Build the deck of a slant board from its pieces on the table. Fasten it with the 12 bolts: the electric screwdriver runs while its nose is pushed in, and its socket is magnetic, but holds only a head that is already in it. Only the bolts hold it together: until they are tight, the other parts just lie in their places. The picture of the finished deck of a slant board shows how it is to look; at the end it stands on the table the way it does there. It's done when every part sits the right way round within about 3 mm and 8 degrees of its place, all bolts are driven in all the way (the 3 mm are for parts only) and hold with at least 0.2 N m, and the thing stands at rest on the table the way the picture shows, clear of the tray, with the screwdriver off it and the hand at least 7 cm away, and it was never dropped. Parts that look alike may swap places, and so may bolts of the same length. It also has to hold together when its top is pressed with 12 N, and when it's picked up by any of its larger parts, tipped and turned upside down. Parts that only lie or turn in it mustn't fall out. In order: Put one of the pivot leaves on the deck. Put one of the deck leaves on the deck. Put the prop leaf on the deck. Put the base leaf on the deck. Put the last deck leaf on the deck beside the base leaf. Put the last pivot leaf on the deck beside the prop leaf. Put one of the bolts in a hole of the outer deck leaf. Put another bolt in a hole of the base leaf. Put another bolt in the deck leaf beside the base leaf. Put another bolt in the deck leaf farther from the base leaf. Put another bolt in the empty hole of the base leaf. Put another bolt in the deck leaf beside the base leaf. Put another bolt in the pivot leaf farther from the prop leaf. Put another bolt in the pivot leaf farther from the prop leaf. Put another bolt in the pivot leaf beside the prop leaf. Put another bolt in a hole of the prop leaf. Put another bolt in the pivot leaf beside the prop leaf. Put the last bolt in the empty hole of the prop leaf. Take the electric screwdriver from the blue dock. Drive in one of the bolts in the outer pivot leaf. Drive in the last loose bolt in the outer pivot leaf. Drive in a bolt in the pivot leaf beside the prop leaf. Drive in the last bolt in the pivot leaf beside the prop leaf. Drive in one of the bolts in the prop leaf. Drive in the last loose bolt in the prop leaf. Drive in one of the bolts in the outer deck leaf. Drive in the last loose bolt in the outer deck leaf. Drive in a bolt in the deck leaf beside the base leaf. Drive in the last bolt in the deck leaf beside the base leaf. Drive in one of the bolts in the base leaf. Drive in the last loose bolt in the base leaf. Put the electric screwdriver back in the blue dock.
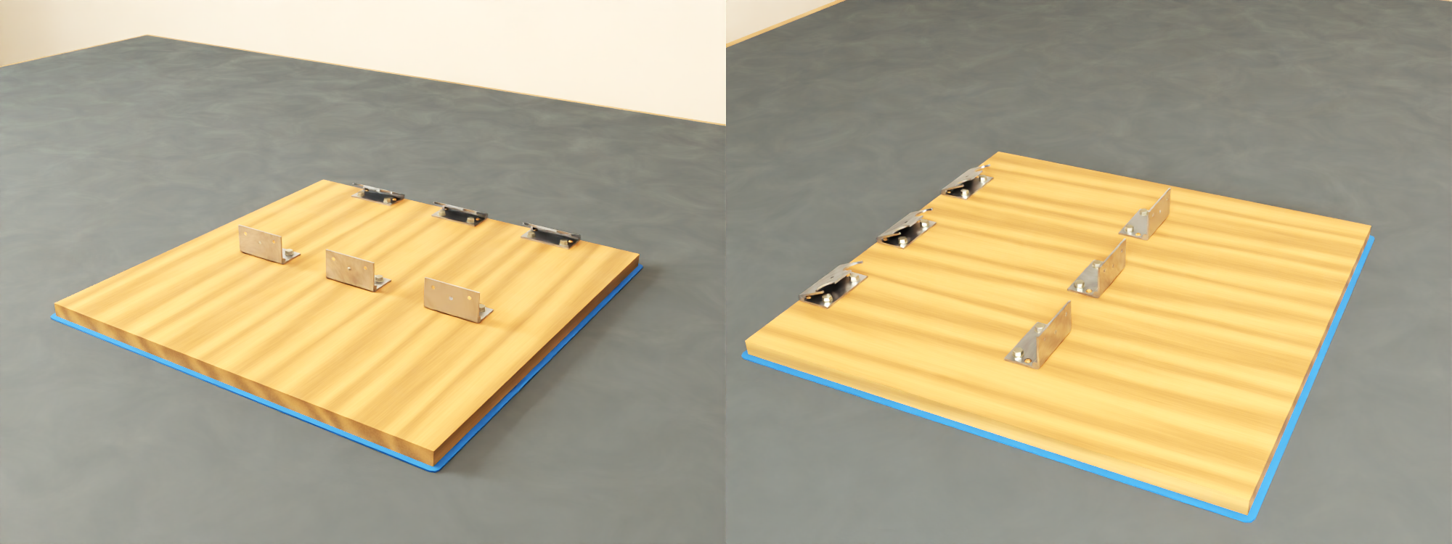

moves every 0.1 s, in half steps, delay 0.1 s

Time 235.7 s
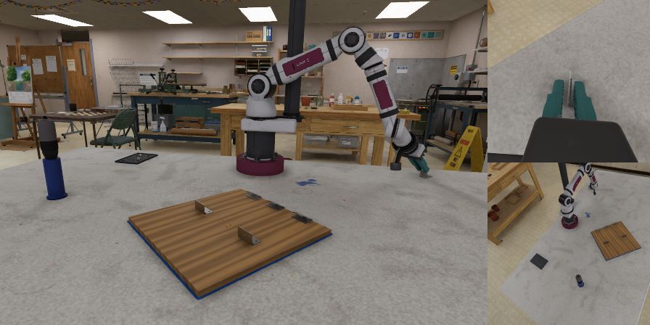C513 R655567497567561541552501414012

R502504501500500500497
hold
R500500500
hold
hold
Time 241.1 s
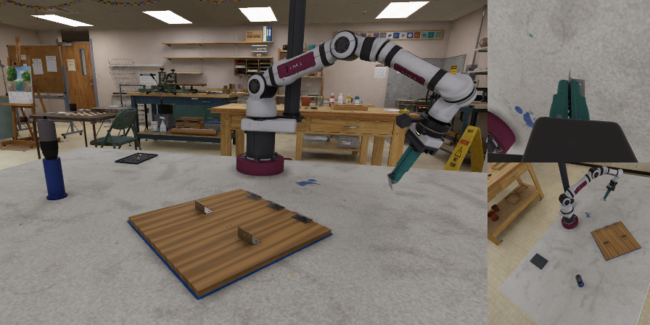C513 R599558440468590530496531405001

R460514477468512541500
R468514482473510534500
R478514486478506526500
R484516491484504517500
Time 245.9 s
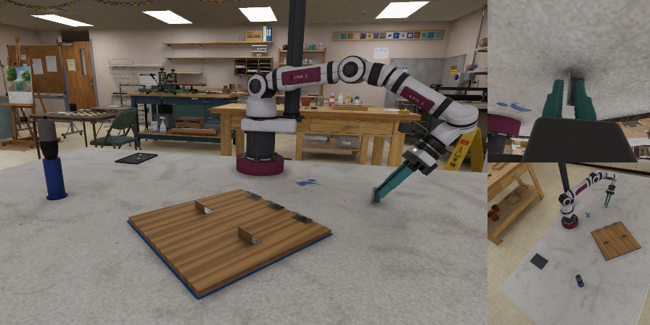C513 R589565435440579512480500402012

R507468499500502500500
R505472498499508497500
R502480496499516497500
R497490497498526495500
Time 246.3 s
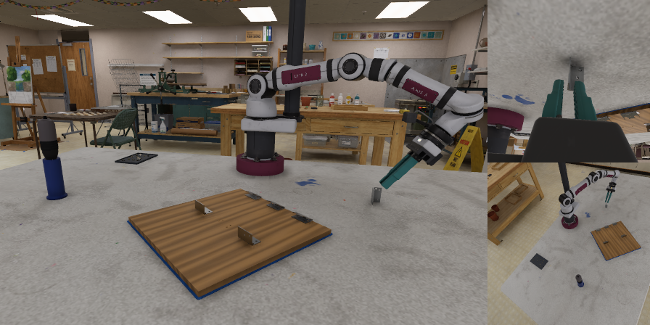C513 R591559434442580514476500403012

R494496498499536493500
R493496497499544491500
R492496494499552491500
R490498493501560494500
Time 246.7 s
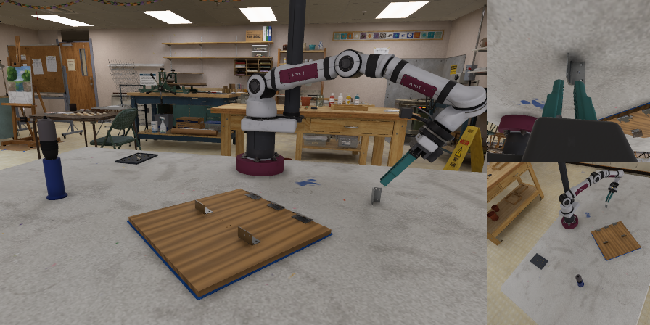C513 R590558433453583529449501414012

R490498493502562496500
R490498493505562498500
R490500493507562499500
R490502493511562500500
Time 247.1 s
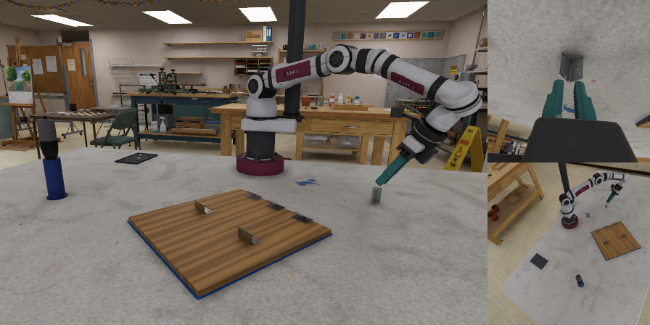C513 R588557432473583549415504447012

R490504493512562503500
R491504492514560504500
R490504493516554504500
R492504494515546506500
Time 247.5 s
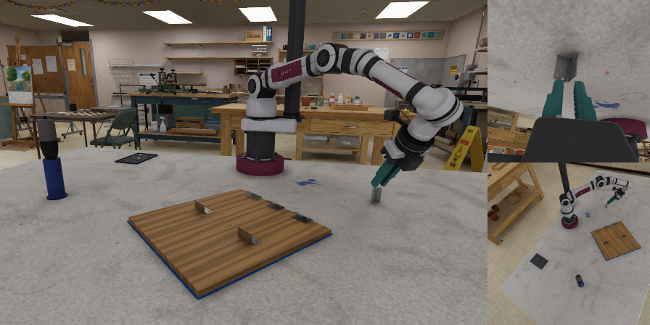C513 R586558430498577563401505491012

R493506497513538505500
R496510498509528504500
R499516502507518503500
R499522506504510502500
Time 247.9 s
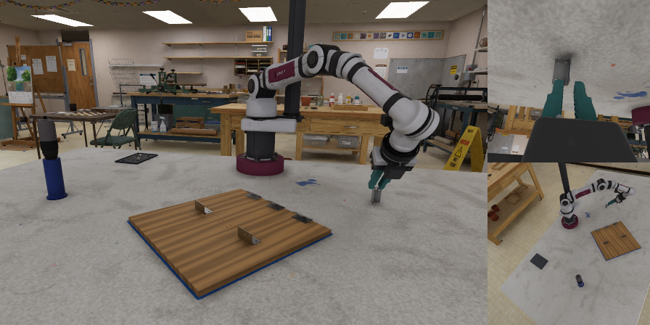C513 R585560429512572569401500517012

R501524509
R501524509
R501522507500500500500
R502518505
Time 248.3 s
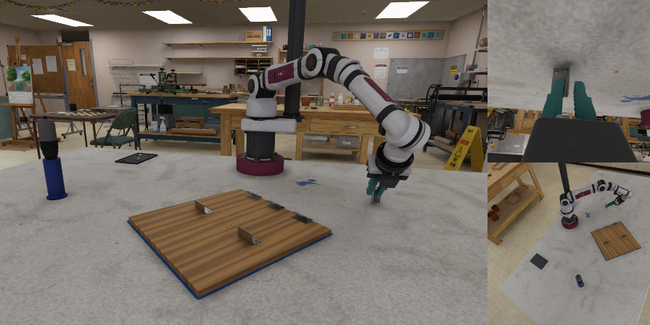C513 R585565431514571569402500520012

R501510503500500500497
hold
R500502500500500500497
hold
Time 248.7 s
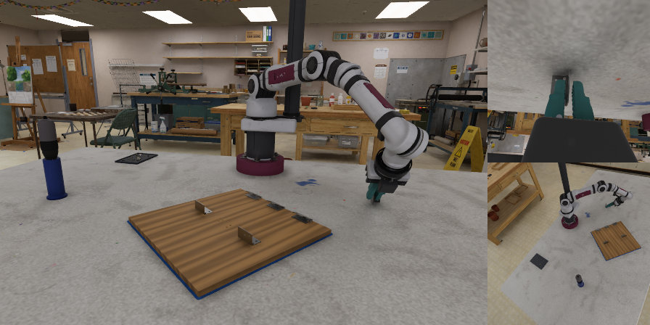C513 R585567432514571569402499520003

R500500500500500500497
hold
hold
hold
hold
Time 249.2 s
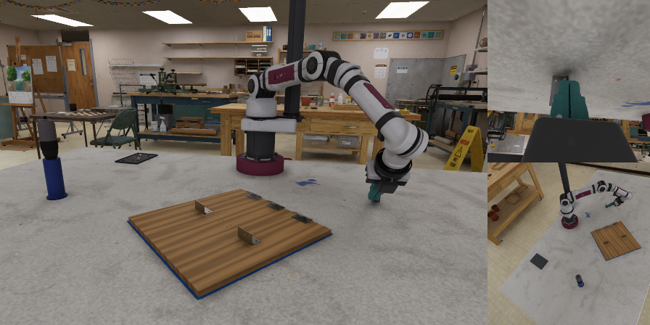C513 R585567432514571569402499520000

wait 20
R500498500
R500492500
R500486500
R498478499499500497500
R493474495499500493500
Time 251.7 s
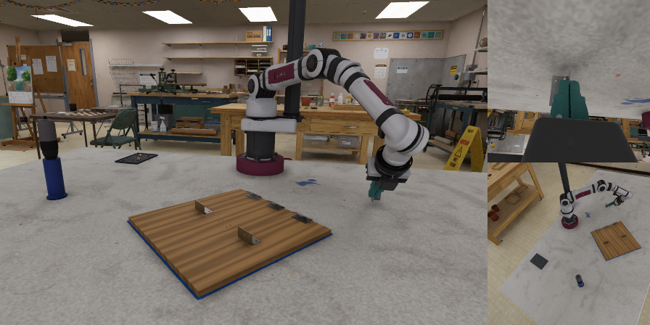C513 R585564432514571569402500520000

R486476487498500484500
R476480481497500477500
R463480474493500466500
R453478467488500458500
